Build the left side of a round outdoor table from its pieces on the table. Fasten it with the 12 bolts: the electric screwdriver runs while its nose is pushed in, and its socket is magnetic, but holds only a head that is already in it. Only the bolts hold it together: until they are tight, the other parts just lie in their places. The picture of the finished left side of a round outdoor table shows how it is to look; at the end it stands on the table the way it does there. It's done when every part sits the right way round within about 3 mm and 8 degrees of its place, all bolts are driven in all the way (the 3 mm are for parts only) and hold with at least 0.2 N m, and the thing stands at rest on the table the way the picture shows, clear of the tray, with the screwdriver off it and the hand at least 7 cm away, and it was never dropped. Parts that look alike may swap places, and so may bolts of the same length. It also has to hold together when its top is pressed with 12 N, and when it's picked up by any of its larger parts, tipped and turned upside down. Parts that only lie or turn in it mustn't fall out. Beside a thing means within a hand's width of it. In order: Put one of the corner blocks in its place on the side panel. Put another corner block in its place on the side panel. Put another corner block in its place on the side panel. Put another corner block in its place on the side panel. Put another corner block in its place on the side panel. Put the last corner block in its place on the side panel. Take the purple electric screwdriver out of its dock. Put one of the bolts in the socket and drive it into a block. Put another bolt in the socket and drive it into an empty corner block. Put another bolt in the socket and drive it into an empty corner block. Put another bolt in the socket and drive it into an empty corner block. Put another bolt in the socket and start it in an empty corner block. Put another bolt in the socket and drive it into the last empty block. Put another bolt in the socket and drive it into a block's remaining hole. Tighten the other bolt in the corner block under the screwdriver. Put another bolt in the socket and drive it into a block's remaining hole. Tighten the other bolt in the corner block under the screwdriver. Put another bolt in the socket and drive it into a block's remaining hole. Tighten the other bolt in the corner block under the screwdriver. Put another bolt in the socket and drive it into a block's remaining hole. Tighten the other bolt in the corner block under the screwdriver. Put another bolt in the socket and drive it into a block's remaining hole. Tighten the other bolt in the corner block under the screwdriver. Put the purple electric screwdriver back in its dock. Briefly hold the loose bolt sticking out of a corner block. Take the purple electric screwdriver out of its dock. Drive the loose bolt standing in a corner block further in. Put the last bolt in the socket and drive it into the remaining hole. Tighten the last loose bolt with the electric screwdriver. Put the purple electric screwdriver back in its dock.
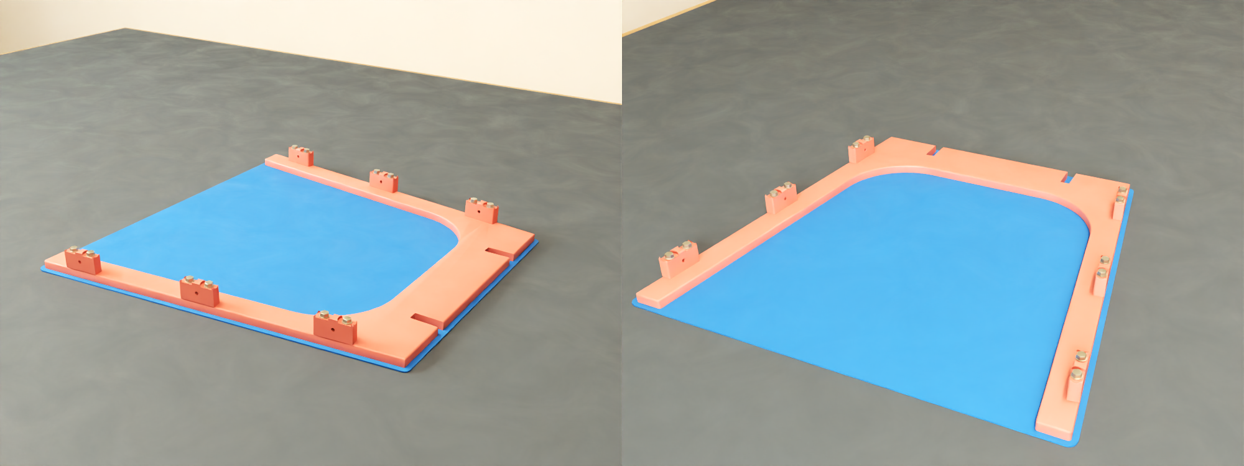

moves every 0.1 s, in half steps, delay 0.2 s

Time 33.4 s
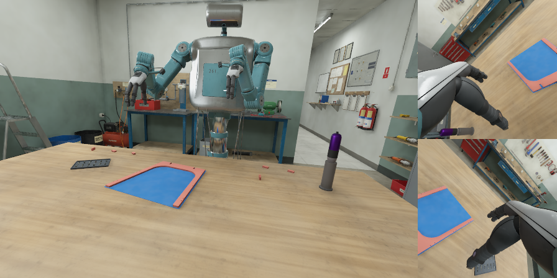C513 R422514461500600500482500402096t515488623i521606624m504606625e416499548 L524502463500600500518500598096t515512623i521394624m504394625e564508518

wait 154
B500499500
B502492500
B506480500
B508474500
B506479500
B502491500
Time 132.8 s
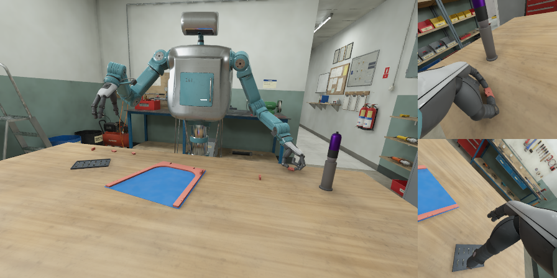C513 R389528458500600500482500402096t515488623i521606624m504606625e380511545 L602584458477593470423501564013t518473607i518434608m506455563e576520556

L498498496528500474500
L497498497528498474500
L497500497531500475500
L498500496531500475500
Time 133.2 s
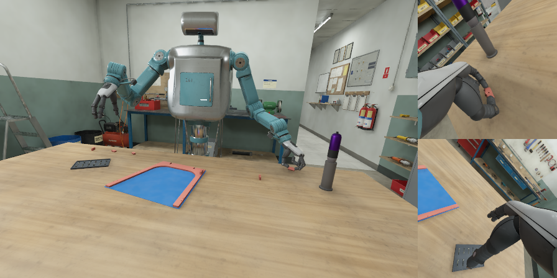C513 R389528458500600500482500402096t515488623i521606624m504606625e380511545 L602584459495599491423502563013t518473607i518434608m506455563e572523550

L499500498529500476500e497502458
L497502499529500476500
L498502496529500476500
L498504495529498476500
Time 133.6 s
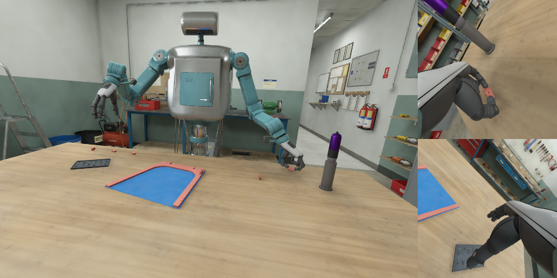C513 R389527458500600500482500402096t515488623i521606624m504606625e380511545 L603584459513598513423502564013t518473607i518434608m506455563e571524541

L498504496529498476500
L497504497531500475500
L497506499530500478500
L499508498524500481500
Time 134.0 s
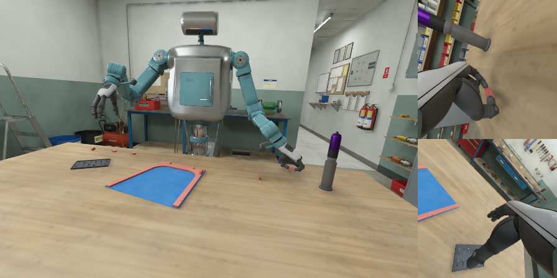C513 R389528458500600500482500402096t515488623i521606624m504606625e380511545 L603585459530589534423502564013t518473607i518435608m506455563e568524530

L499506498519500483500
L497504499514500487500
L497502499508500494500
L499502498504500498500
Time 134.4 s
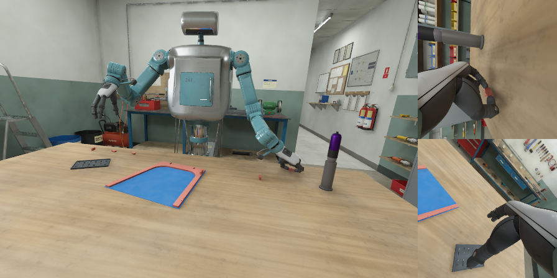C513 R389528458500600500482500402096t515488623i521606624m504606625e380511545 L603585459541579546423502564013t518473607i518434608m506455563e565523522

hold
L500500500
hold
hold
hold
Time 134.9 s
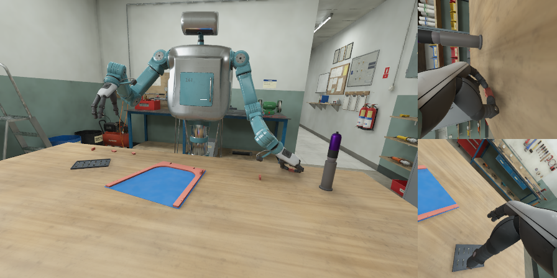C513 R389528458500600500482500402096t515488623i521606624m504606625e380511545 L603586459541578548423502564013t518473607i518434608m506455563e564523521

L500502500
L501506502
L501508502
L500506500t501486493
L500500500
hold
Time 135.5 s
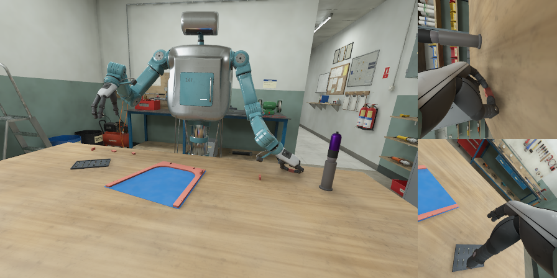C513 R389528458500600500482500402096t515488623i521606624m504606625e380511545 L603586459541578547423502564013t517473607i518434608m506455563e564523521

hold
hold
hold
hold
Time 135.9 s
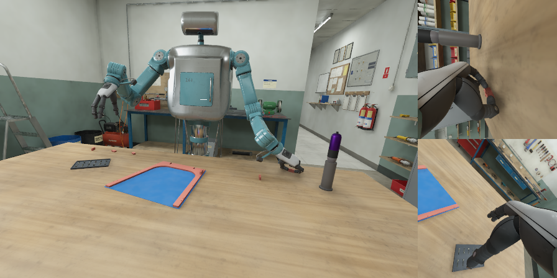C513 R389528458500600500482500402096t515488623i521606624m504606625e380511545 L603586459541578547423502564013t518473607i518434608m506455563e564523521

hold
Lt501488495i502513494
Lt500495498i500506498
Lt500501500i500499500
hold
Lt500502500i500498500
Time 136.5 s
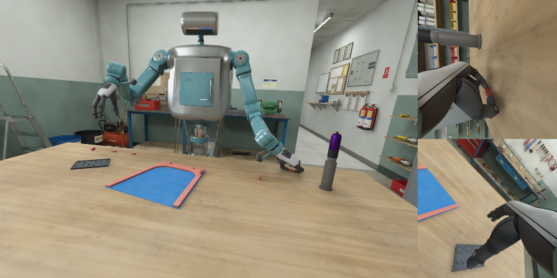C513 R389528458500600500482500402096t515488623i521606624m504606625e380511545 L603586459541578548423502564013t518473607i517434609m506455563e564523521

Lt500503500i500497500
Lt499505500i499494500m500501502
Lt499505500i499494499m500501506
hold
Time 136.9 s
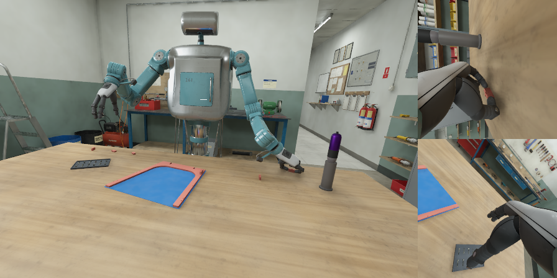C513 R389528458500600500482500402096t515488623i521606624m504606625e380511545 L603586459541578548423502564018t518477607i518431609m506455563e564523521

Lm500500506
Lm500500506
Lm500500505
hold
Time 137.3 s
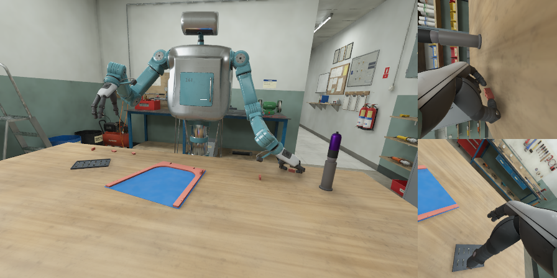C513 R389528458500600500482500402096t515488623i521606624m504606625e380511545 L603586459541578548423502564023t517480607i517427608m506456571e564523521

hold
Lm500500501
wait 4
L500498500498500501500
L500496500495500504500
L501494502491500509500
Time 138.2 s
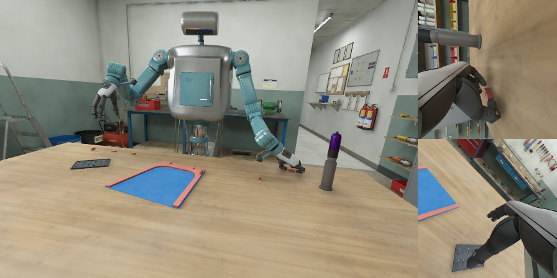C513 R389528458500600500482500402096t515488623i521606624m504606625e380511545 L603586459541578547423502564023t517480607i517427608m506456574e564523521

L501492502486500513500
L502494504479500516500
L503496503474500520500
L503496503473500523500
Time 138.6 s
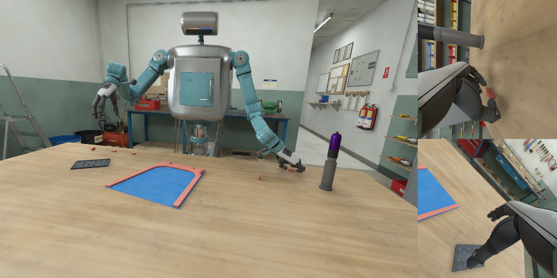C513 R389528458500600500482500402096t515488623i521606624m504606625e380511545 L603585459535584540423502564023t517480607i517427608m506456574e566524527

L503496503471500524500
L503500503469500523500
L503502503470500522500
L502502504473500523500
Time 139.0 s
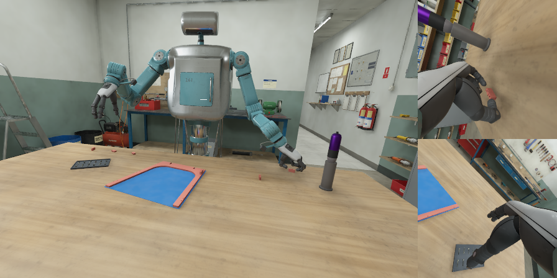C513 R389528458500600500482500402096t515488623i521606624m504606625e380511545 L603585459520596521423502563023t517480607i517427608m506456574e569524538

L502502504476500519500
L501502502482500514500
L500502500489500509500
L501502502493500505500
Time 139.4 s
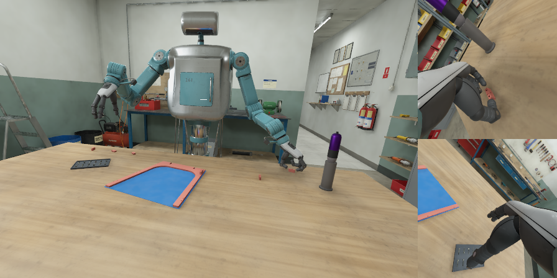C513 R389528458500600500482500402096t515488623i521606624m504606625e380511545 L603586459505600503422502563023t517480607i517427608m506456574e571523545

hold
L500500500
hold
hold
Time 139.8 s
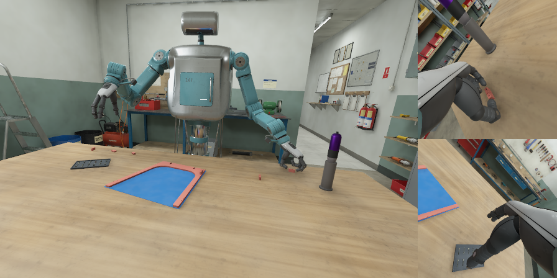C513 R389528458500600500482500402096t515488623i521606624m504606625e380511545 L603586459501600499422502563023t517480607i517427608m506456574e571523546

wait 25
L500504500500496500500
L501506502500492500500
L501508502500490500500
L501508502500492500500
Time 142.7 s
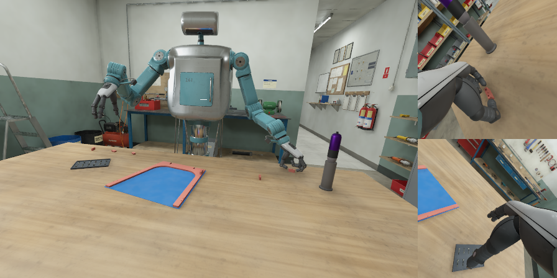C513 R389528458500600500482500402096t515488623i521606624m504606625e380511545 L603586459501600499421502561023t517480607i517427608m506456574e570524546

L501506502500494500500
L501502502
hold
Lt500497500i500502500
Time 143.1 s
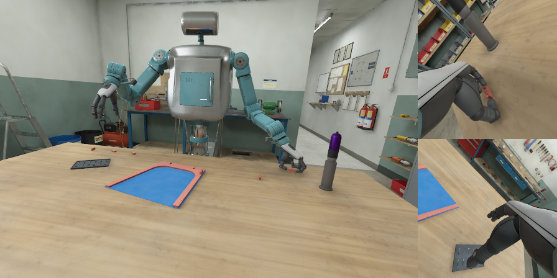C513 R389528458500600500482500402096t515488623i521606624m504606625e380511545 L603588460501600499418502557023t517480607i517427608m506456574e568524545

Lt501491500i501508500
Li501507500
Lt500498499i500502499m500500499
Lt500498498i500502498m500500497
Lt500497498i501503498
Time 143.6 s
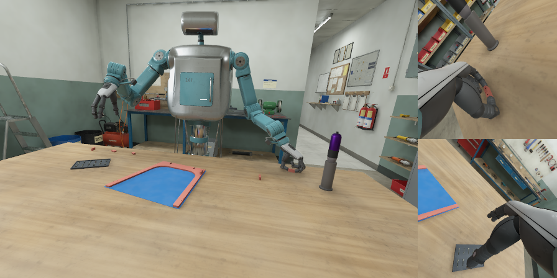C513 R389528458500600500482500402096t515488623i521606624m504606625e380511545 L603588460501600499418502557014t517473607i517432608m506456574e568524545

Lm500500497
Lt500496499i500505499m500500497
Lt500496499i500505499m500500497
Lt500495499m500500497
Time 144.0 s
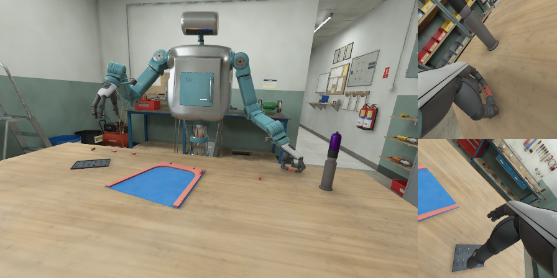C513 R389528458500600500482500402096t515488623i521606624m504606625e380511545 L603588460501600499418502557013t517473606i518433607m506456570e568524545

Li501505499m500500497
Lm500500497
Lt501494498m500500497
Lm500500497
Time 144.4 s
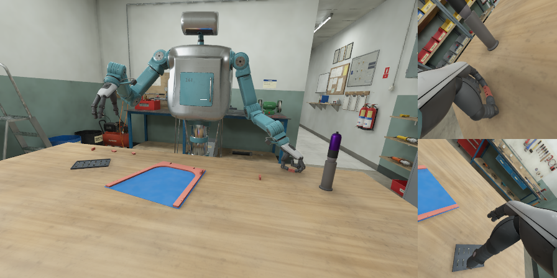C513 R389528458500600500482500402096t515488623i521606624m504606625e380511545 L603588460501600499418502557013t517473606i517433607m506456567e568524545

Li501506498
Lm500499498
hold
hold
hold
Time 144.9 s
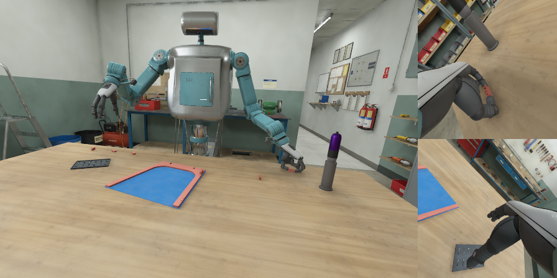C513 R389528458500600500482500402096t515488623i521606624m504606625e380511545 L603588460501600499418502557013t517473606i518433608m506455563e568524545

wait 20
L500492500
L500484500
L500468500
L500456500
L500440500e519492509
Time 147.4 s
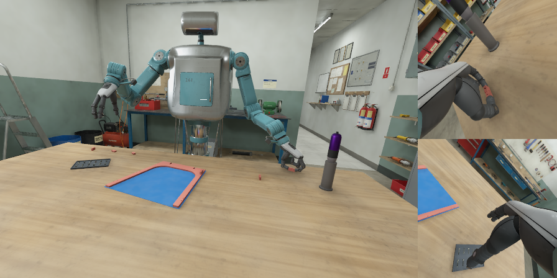C513 R389528458500600500482500402096t515488623i521606624m504606625e380511545 L603585460501600499418502557013t517473606i518433608m506455563e569524546

L502430499
L501420497
L501414497
L500404500
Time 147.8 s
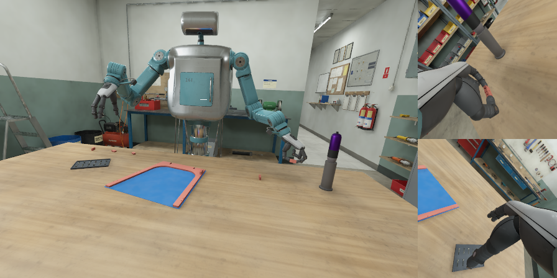C513 R389528458500600500482500402096t515488623i521606624m504606625e380511545 L603572460501600499418502557013t517473606i518433608m506455563e573523547

L500400500
L500408500
L502424499
L500446500e521490484
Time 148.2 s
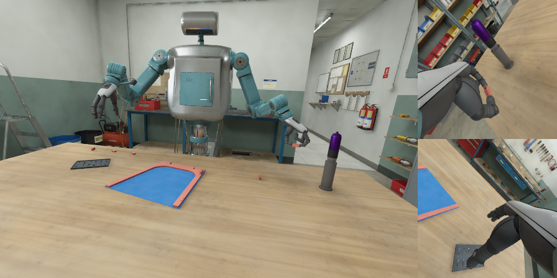C513 R389528458500600500482500402096t515488623i521606624m504606625e380511545 L603551460502600498418502557013t517473606i518433608m506455563e577521545

L500464500
L500482500
hold
hold
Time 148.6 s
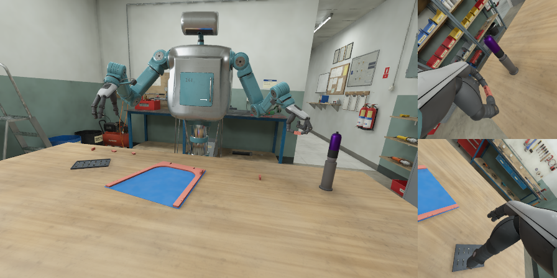C513 R389528458500600500482500402096t515488623i521606624m504606625e380511545 L603540460501600499418502557013t517473606i518433608m506455563e580519543

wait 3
R500502500 L500502500
R500510500 L500512500e483518497
R500526500e496522500 L500528500e467540490
R500542500e493538499 L500542500502500499500e464560488
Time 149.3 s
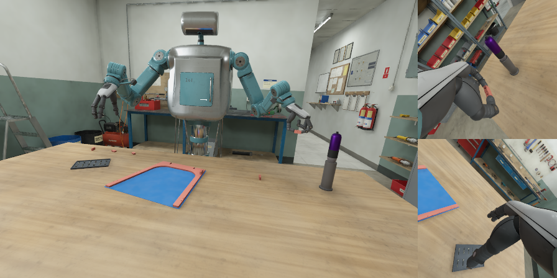C513 R389528458500600500482500402096t515488623i521606624m504606625e380512545 L603541460501600499418502557013t517473606i518433608m506455563e579521542

R499554498e490550498 L500550500e465568485
R500558500e489558496 L500556500e465574485
R500556500500500500500e489560494 L500556500e468576486
R500550500e486558493 L498552501t501495499e471572484
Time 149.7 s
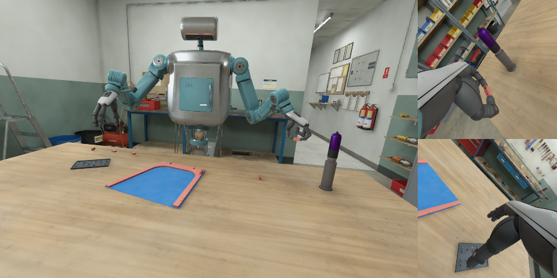C513 R389539457500600500482500402096t515488623i521606624m504606625e379521545 L603552460502600500418501557013t517473606i518433608m506455563e570534540

R500538500e484548494 L500538500e475564483
R501522502e484532494 L500522500e477550482
R500506500 Lt501494498
R500498500 Le489508494
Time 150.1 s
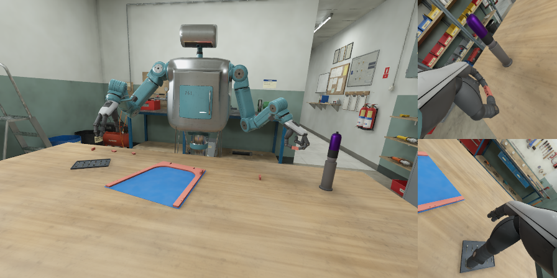C513 R389548458500600500482500402096t515488623i521606624m504606625e377530545 L603560460502600500418502557013t518473607i518434608m506455563e564545537

hold
L500502500500500500500
L500502500
R500502500
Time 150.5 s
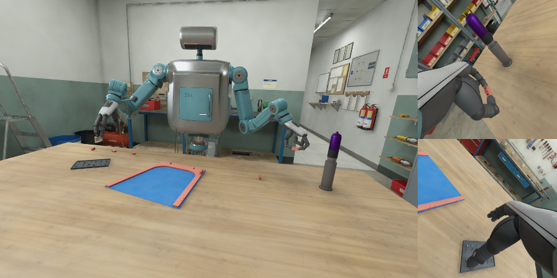C513 R389547458500600500482500402096t515488623i521606624m504606625e377530545 L603560460502600499418502557013t518473607i518434608m506455563e562546536

hold
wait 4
L495500498500502500500
L483502492500504500500e504500505
L468504486500508500500t500494498e514496511
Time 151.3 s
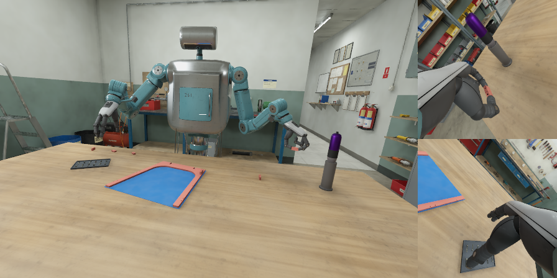C513 R389548458500600500482500402096t515488623i521606624m504606625e377530545 L603560460502600499418502558013t518473607i518434608m506455563e562546536

L452508480498514501500
L436512474498522501500e493502505
L417516467500526500500
L409518462500528500500e495502493
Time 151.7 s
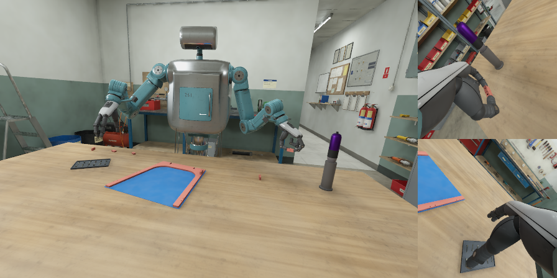C513 R389548458500600500482500402096t515488623i521606624m504606625e377530545 L593562455502600499425502566013t518473607i518434608m506455563e563546537

L405516459498528501500e506498489
L407516458499530503500
L406516456499530503500
L404518455500528500500
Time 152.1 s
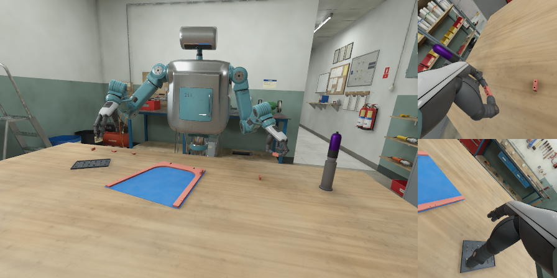C513 R389548458500600500482500402096t515488623i521606624m504606625e377531545 L573566447501600498440502580013t518473607i518434608m506455563e562546535

L403518458498528501500e480502470
L403518460499530503500e493498468
L406518461498530501500e503494463
L409518462500528500500
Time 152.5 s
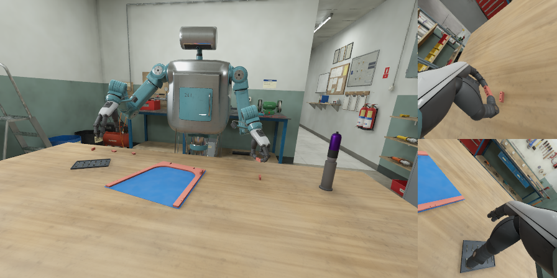C513 R389548458500600500482500402096t515488623i521606624m504606625e377531545 L552570438501600498459502591013t518473607i518434608m506455563e558547528

L408518460501528502500
L405514459499530503500e476494456
L403512460498530501500e493488449
L406512461498530501500
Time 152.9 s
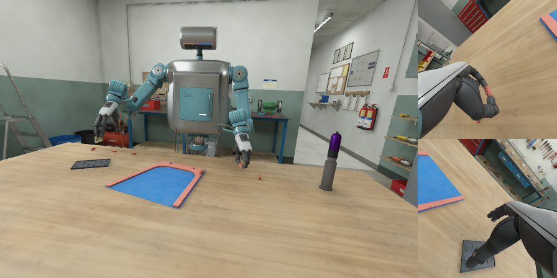C513 R389548458500600500482500402096t515488623i521606624m504606625e377531545 L531573429500600498479502598013t518473607i518434608m506455563e554546519

L405512459499530503500e484482444
L403512460499528503500e484478439
L407514463498528501500e482474440
L413516466498528501500e479474444
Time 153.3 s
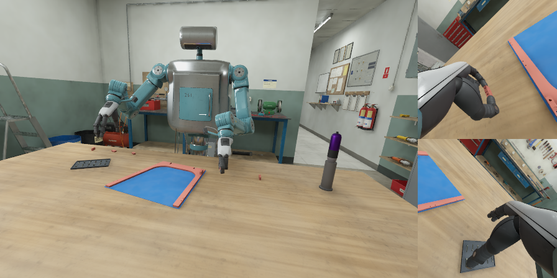C513 R389548458500600500482500402096t515488623i521606624m504606625e377531545 L511576420500600497501503600013t518473607i518434608m506455563e551542506

L423512470499524503500e483472446
L441508476501518502500e486474454
L461506480501512502500
L477504488499508503500
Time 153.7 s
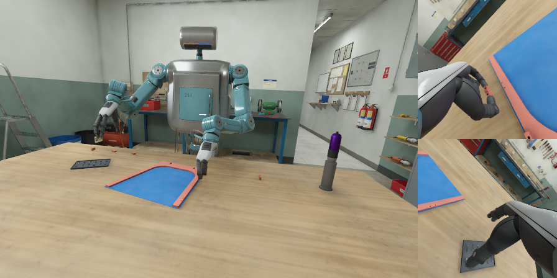C513 R389548458500600500482500402096t515488623i521606624m504606625e377531545 L494579414500600497518503598013t518473607i518434608m506455563e547536495

L489502496
hold
hold
hold
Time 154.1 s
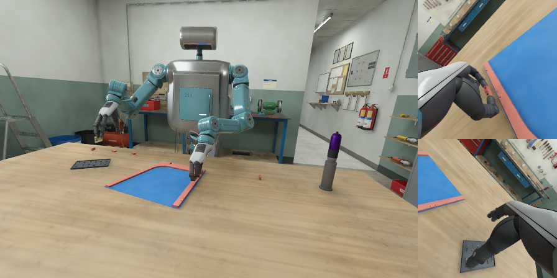C513 R389548458500600500482500402096t515488623i521606624m504606625e377531545 L491579412498600497522503598013t518473607i518434608m506455563e545535493

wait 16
L496506502502502499500
L493514503502504499500
L491520504503504501500
L493524503501504502500
L496518502
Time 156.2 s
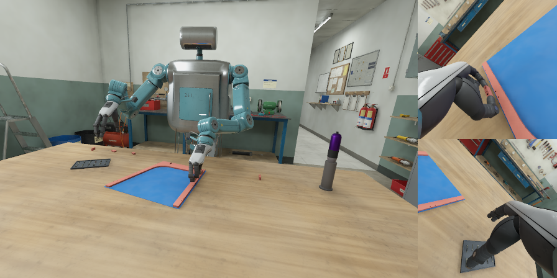C513 R389548458500600500482500402096t515488623i521606624m504606625e377531545 L490581413499600498523502597013t518473607i518434608m506455563e544535493

L498512501
hold
hold
hold
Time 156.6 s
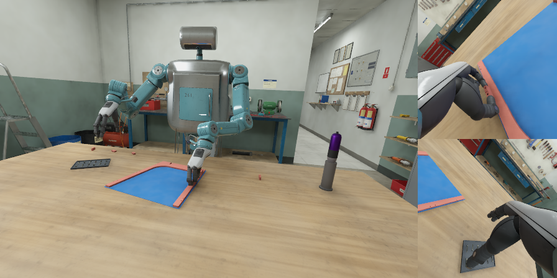C513 R389548458500600500482500402096t515488623i521606624m504606625e377531545 L489585413498600498525502597013t518473607i518434608m506455563e544535493

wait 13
L500502500
L500504500
L500504500502500499500
L500504500
hold
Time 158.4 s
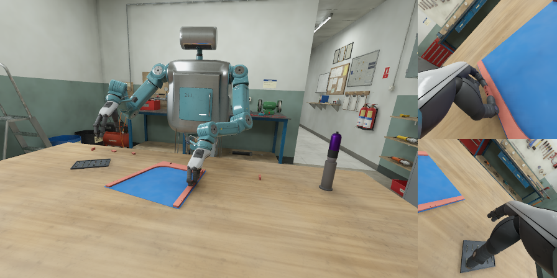C513 R389548458500600500482500402096t515488623i521606624m504606625e377531545 L489585413498600498525502597013t518473607i518434608m506455563e543535493

L500500500
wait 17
Lt500496499i500504499
Lt500499500i500501500
Lt500501500i500499500
